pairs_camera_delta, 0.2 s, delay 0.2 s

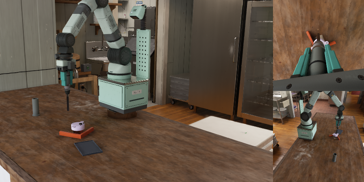R -364 -43 1608, -2 97 23, 57 -18 80, 31. Camera 597, 1 -97 -23

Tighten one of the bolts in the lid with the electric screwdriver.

position x=+32 y=+42 z=-32 rotation rx=-0.2 ry=-7.3 rz=-1.7 grip=-31
